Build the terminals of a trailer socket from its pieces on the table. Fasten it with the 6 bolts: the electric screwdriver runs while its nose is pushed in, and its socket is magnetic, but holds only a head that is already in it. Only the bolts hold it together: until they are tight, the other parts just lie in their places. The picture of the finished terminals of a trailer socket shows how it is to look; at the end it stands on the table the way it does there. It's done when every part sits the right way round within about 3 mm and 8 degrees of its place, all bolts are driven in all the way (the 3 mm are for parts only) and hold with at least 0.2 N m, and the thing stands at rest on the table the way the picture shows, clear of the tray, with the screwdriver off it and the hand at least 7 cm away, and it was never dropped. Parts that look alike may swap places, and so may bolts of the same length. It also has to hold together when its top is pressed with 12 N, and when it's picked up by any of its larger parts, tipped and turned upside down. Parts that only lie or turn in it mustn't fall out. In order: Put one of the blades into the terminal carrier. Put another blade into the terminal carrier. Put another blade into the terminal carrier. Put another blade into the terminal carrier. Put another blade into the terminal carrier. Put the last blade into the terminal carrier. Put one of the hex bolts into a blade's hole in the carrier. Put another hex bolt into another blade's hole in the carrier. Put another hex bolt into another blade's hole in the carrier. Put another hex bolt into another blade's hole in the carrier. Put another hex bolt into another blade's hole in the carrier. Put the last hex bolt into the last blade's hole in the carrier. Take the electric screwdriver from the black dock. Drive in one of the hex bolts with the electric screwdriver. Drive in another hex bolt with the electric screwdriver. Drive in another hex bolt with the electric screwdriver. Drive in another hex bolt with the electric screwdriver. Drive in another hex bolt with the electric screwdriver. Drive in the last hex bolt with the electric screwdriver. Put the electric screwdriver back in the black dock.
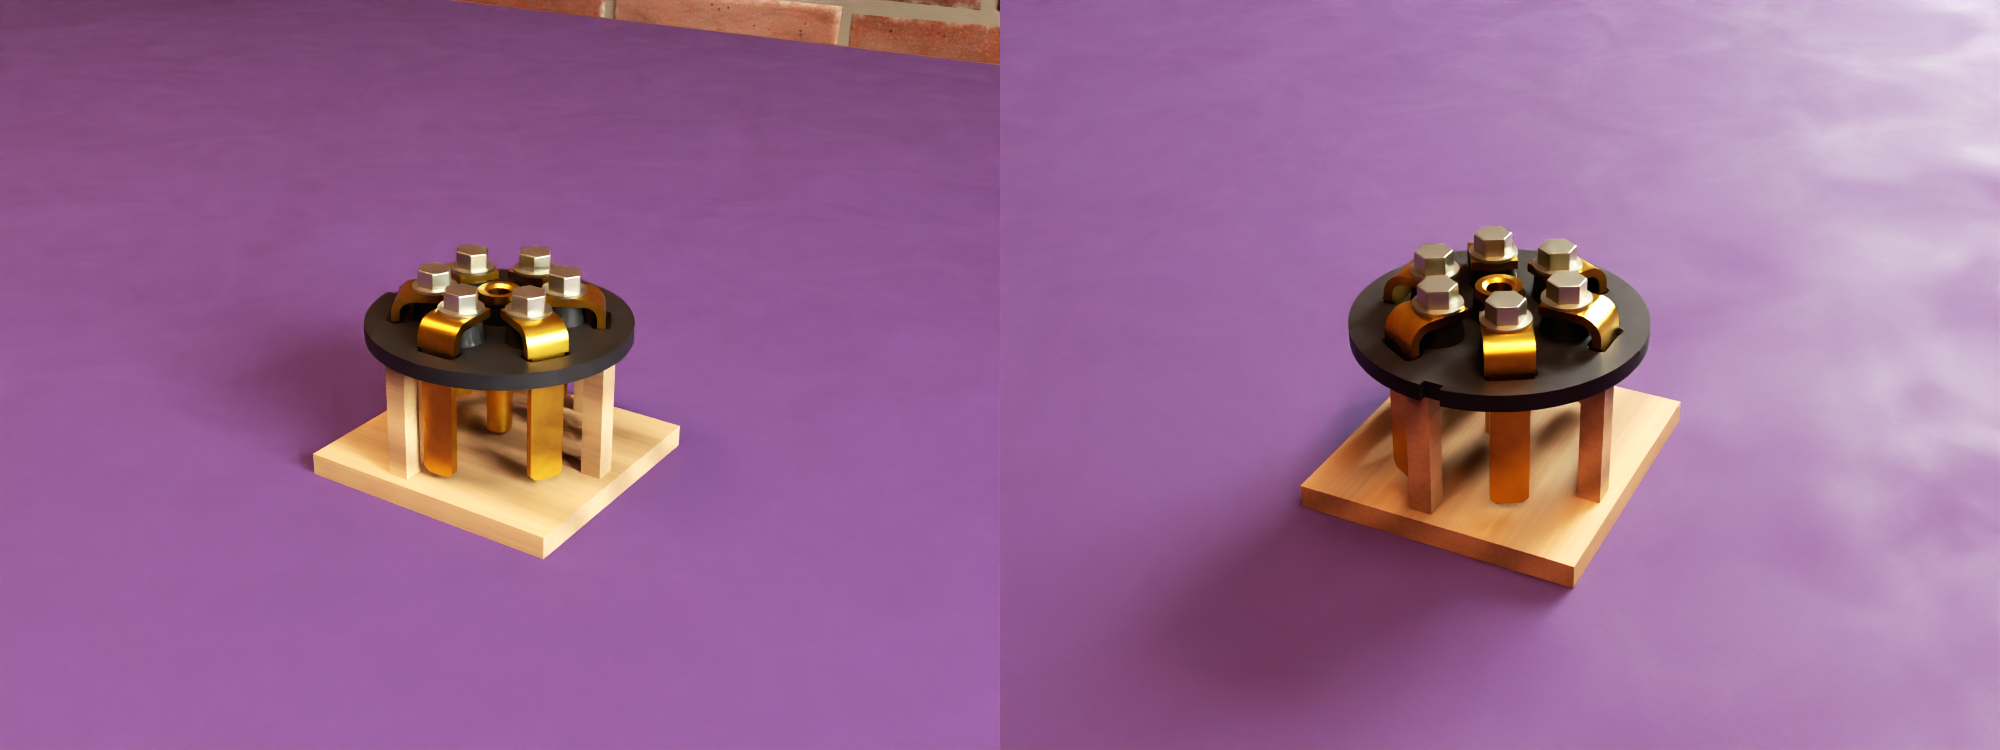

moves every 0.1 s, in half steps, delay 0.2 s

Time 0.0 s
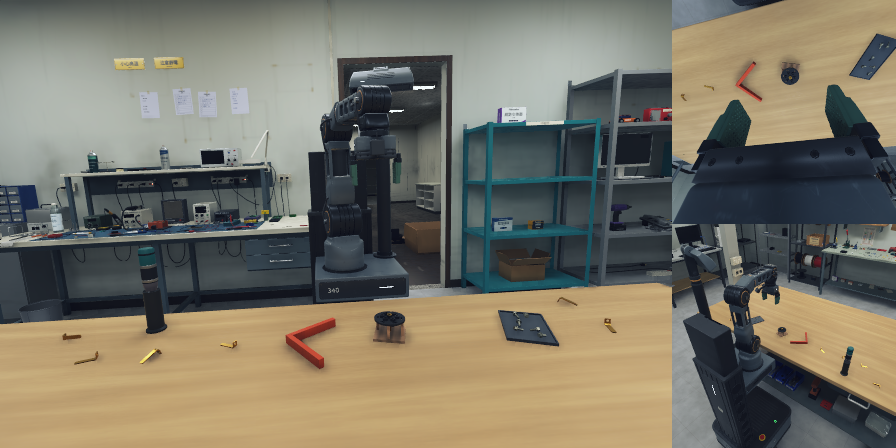C508 R525511455501600501600499505094e502465537

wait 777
R497500499 B498500495
R492500497500502500500 B494500487
R483500497500506500500 B489500477
R477500498500508500500 B486500468
R475500499500508500500 B482501459
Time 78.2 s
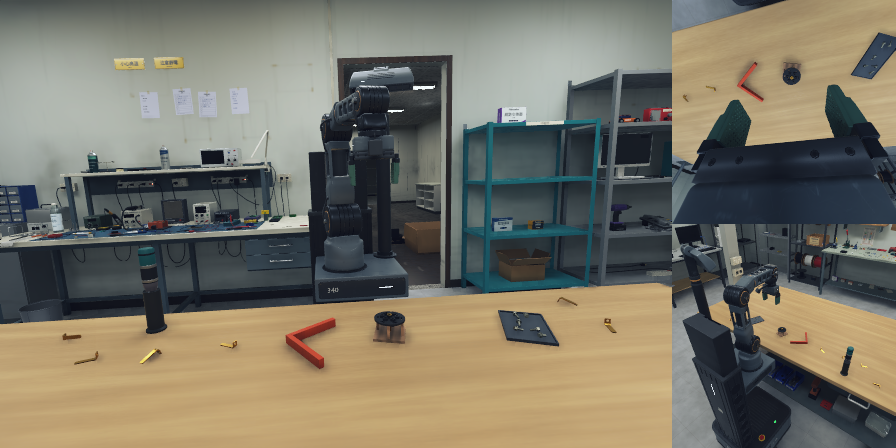C508 R523511456501600501600499503094e502465538

R474500497500508500500 B478501451
R476498501500508500500 B475501445
R479498501500506500500 B472502440
R480500501500506500500 B469502433
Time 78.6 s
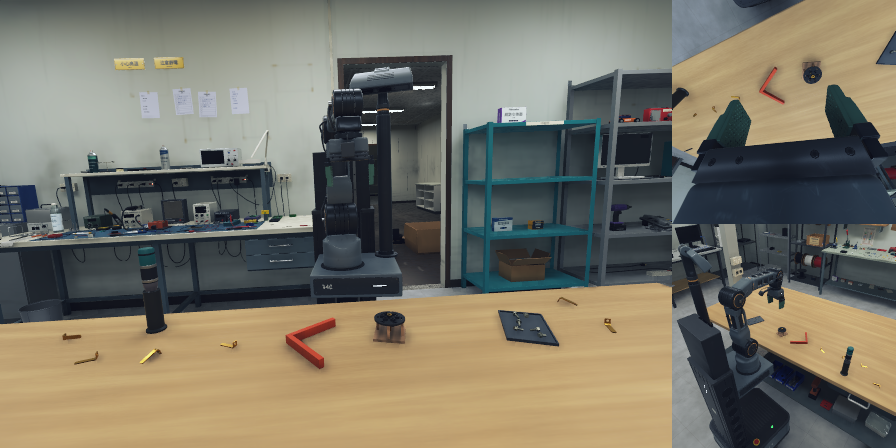C508 R507511461501600501599499485094e502465546

R481500502 B467502429
R486500502498504501500 B466502426
R487500504501504502500 B464503422
R489500505501504502500 B463503419
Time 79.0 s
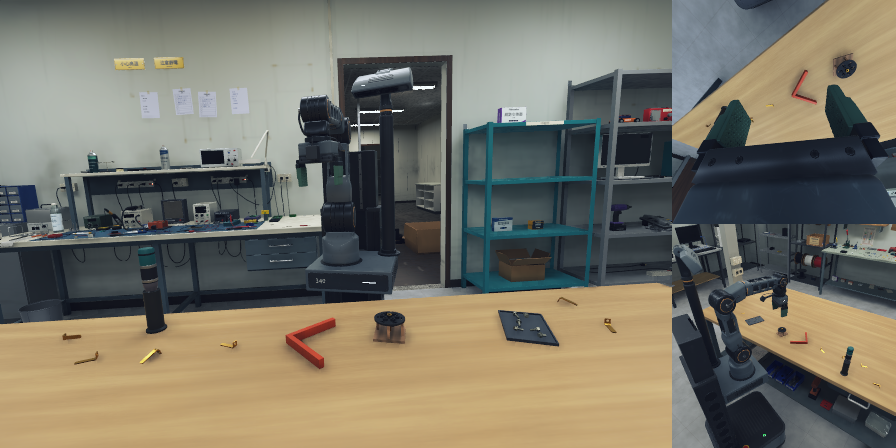C508 R487511476502600501593499462094e504465559

R491500504500504500500 B462503418
B462503419
R498500501 B463503419
B464503421
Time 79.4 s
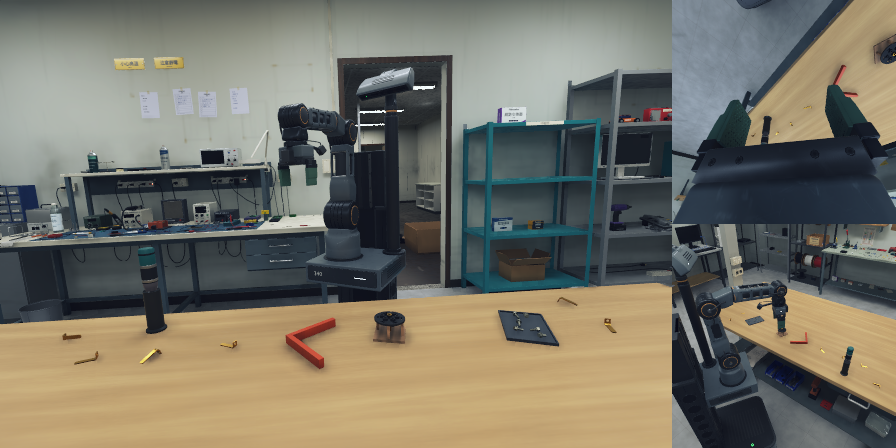C508 R470511500501600500579499439094e509465575

R503500496 B465503424
R506500495500498500500 B466503427
R508500494500496500500 B468503432
R508500489500496500500 B471502439
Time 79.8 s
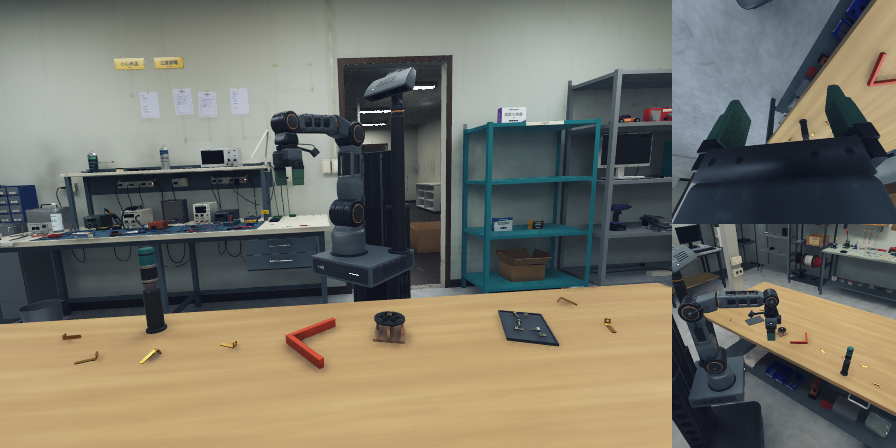C508 R461511525501600500562499421094e517465588

R512500488500496500500 B474502446
R512500483500494500500 B477502452
R511500486500494500500 B480501458
R512500483500494500500 B484501467
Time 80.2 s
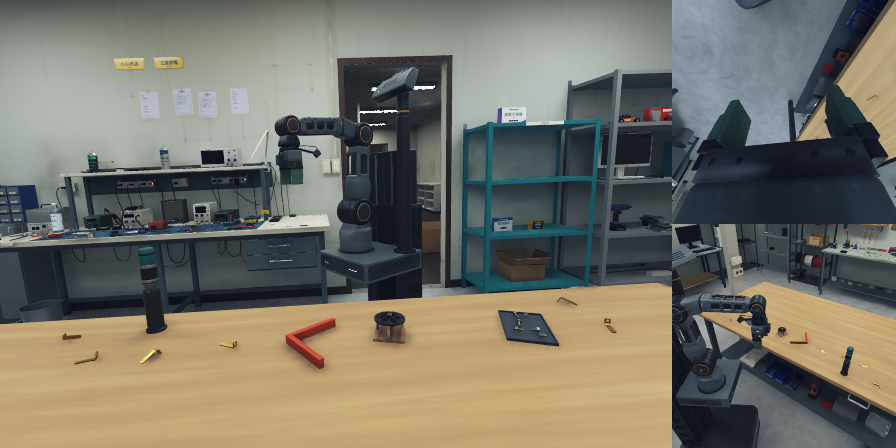C508 R461511544501600500548499412094e526465598

R513500481500494500500 B488501473
R511500481500494500500 B493501482
R513500481500492500500 B497501491
R513500481500492500500 B503501497
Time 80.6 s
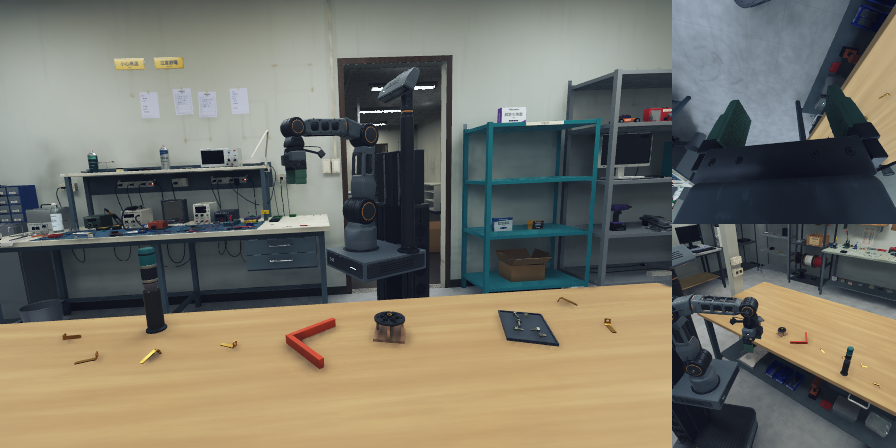C508 R464511552501600500543499409094e531465603

R512500483500494500500 B512501498
R506500488 B523501497
B533500494
R496500502 B542500492
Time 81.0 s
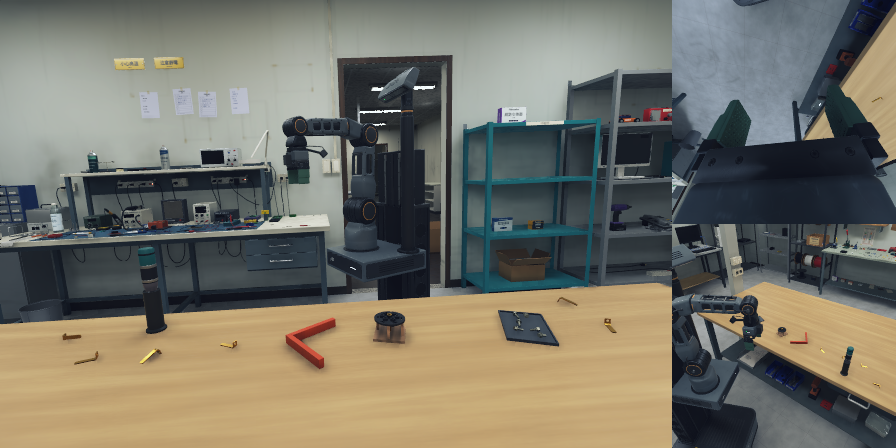C508 R465511548501600500547499412094e530465603

R495502503 B551500494
R497502499 B557500496
B563500495
B566499495
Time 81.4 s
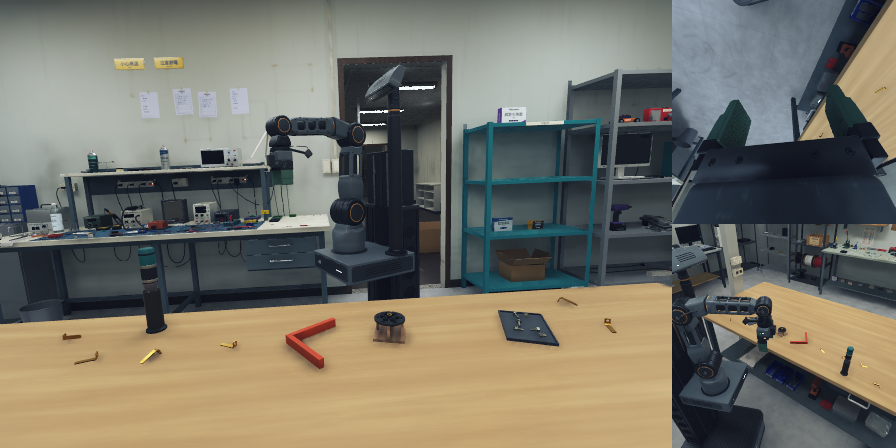C508 R450511540501600500547499412094e514465594

B568499495
R498500501 B568499497
R501500502500498500500 B566499498
R502500499 B563499498
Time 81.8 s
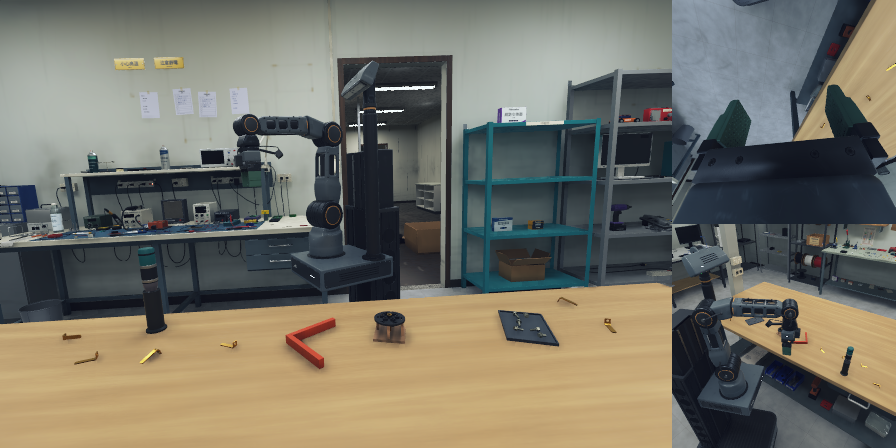C508 R425511527501600500546499411094e490465581

B557499499
R502498499 B549499500
R504498500 B541499501
B532499501
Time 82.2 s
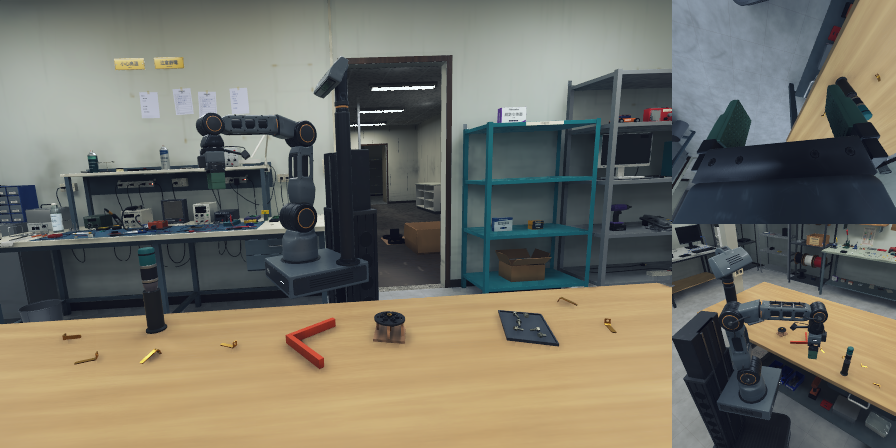C508 R400511514501600500546499411094e466465568

R502500499 B521499501
R504498500 B510499502
R504498498500498500500 B503499505
R506500495 B502499512
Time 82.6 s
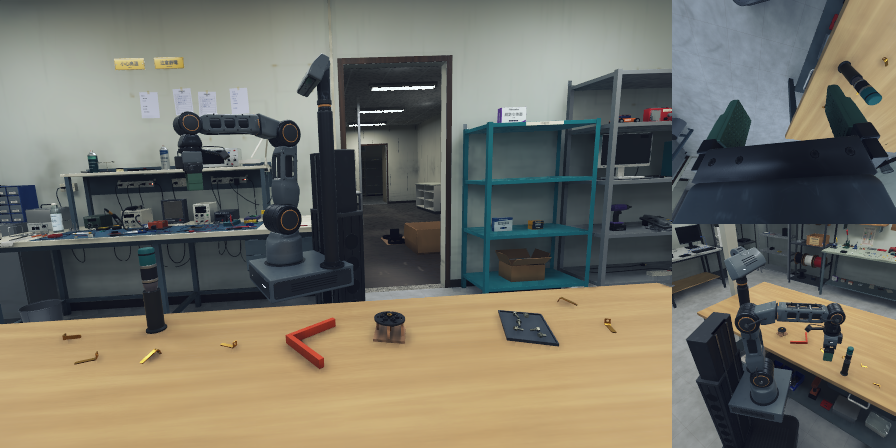C508 R388511507501600500546499411094e453465562

R508500489500496500500 B504500522
R512500483500492500500 B507500532
R516500481500492500500 B508500540
R516500481500492500500 B510500548
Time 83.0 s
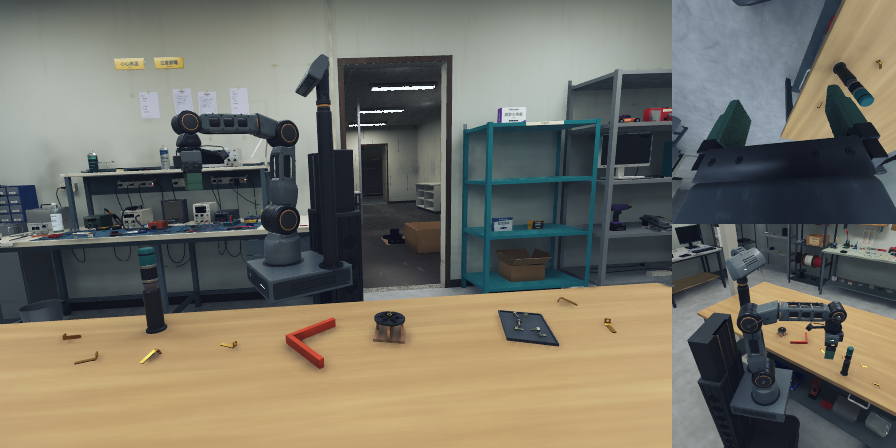C508 R390511503501600500550499414094e452465561

R518500482500492500500 B512500557
R519500484500492500500 B514500564
R518500487499492498500 B515500571
R515500490499494498500 B517501576
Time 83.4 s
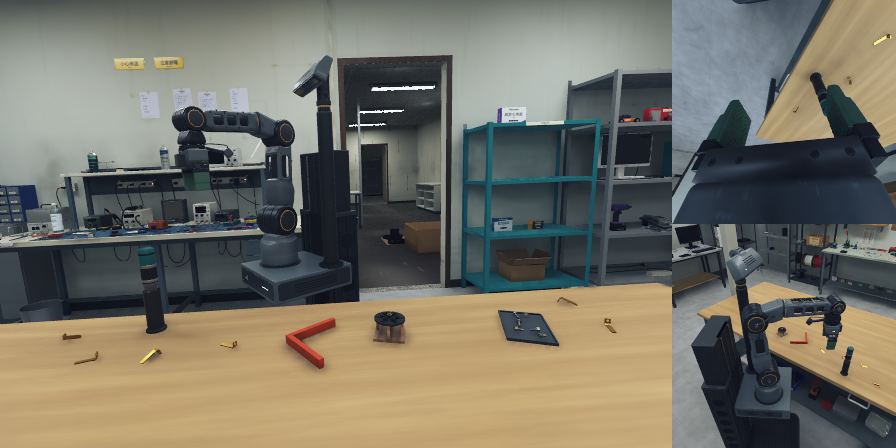C508 R399511489501600500566500425094e448465557

R514500491500494500500 B518501580
R512500492 B518501582
R509500496498498501500 B518501584
R505500497500498500500 B518501584
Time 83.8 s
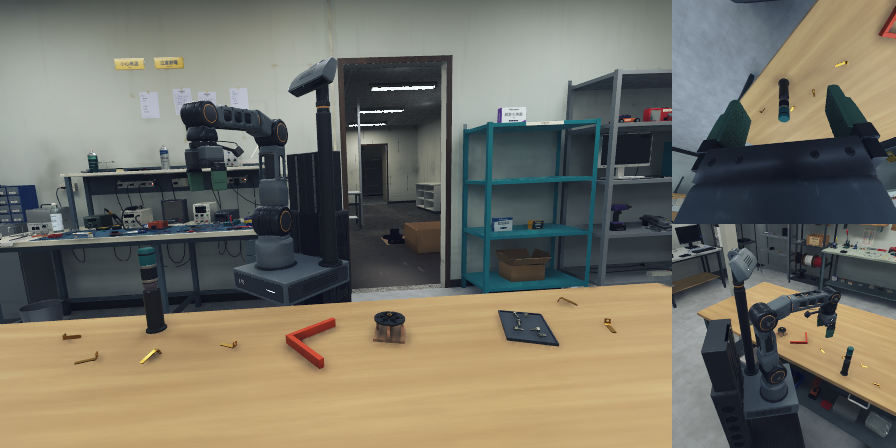C508 R415511472501600501584499446094e443465551

R504500500500498500500 B518501583
B518501582
R498500501 B517501579
R493500499500502500500 B516501573
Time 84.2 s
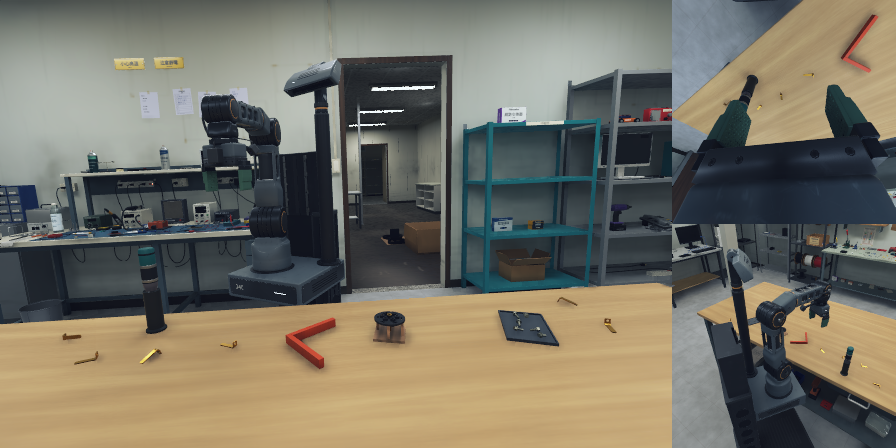C508 R433511459501600501595499469094e440465543

R489500501500504500500 B515501568
R487500500500506500500 B513501561
R484500499500506500500 B511501553
R479498499500506500500 B510501543
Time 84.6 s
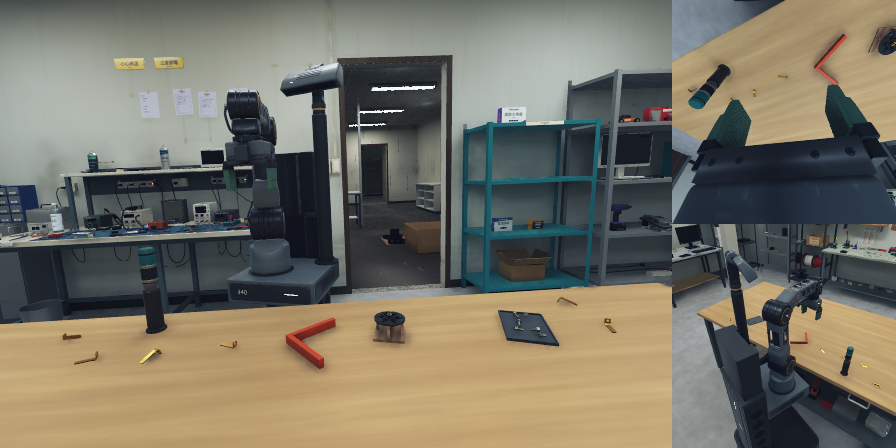C508 R449511452501600501599499489094e439465536

R477500498500508500500 B508500534
R474500497500508500500 B506500525
R474500497500508500500 B504500515
R471500496500508500500
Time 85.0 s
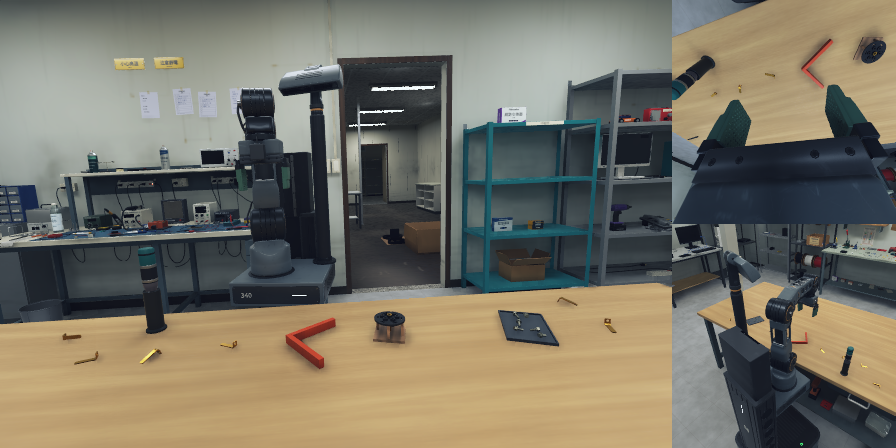C508 R457511448501600501600499497094e439465531

R474500497500508500500
R479498499500506500500
R487500500500504500500
hold
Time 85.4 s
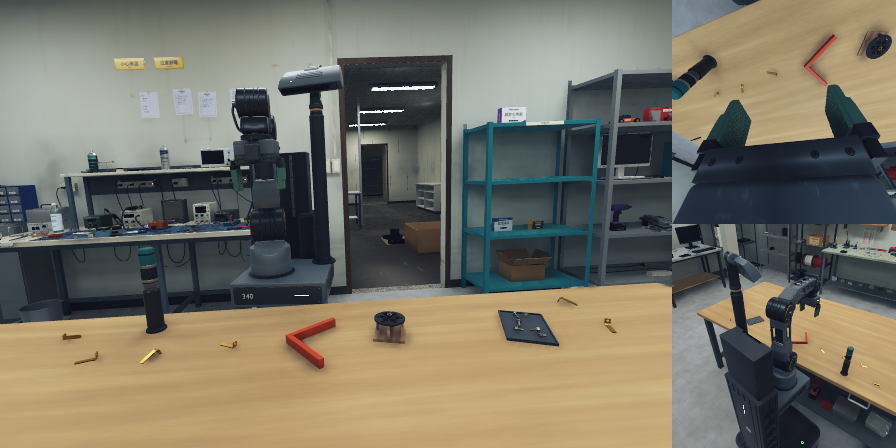C508 R454511447501600501600499494094e440465530

hold
hold
hold
hold
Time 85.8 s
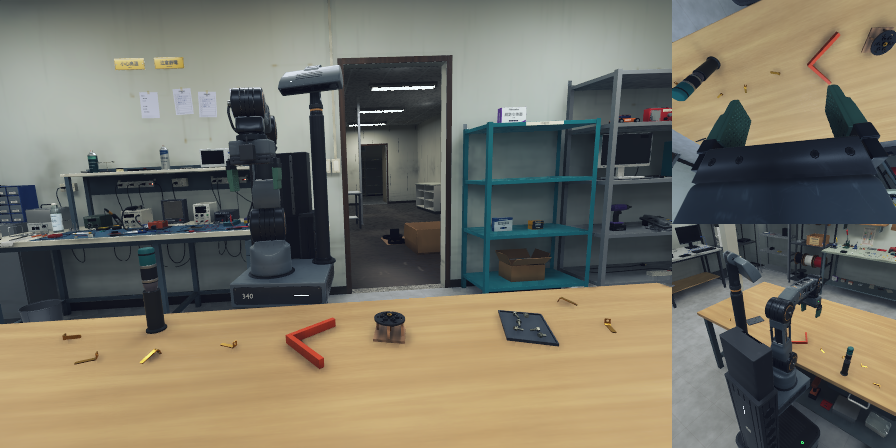C508 R452511447501600501600499492094e440465531

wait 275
R492504497
R483508493
R469516486500496500500
R453522480500492500460
R437530475499484498460
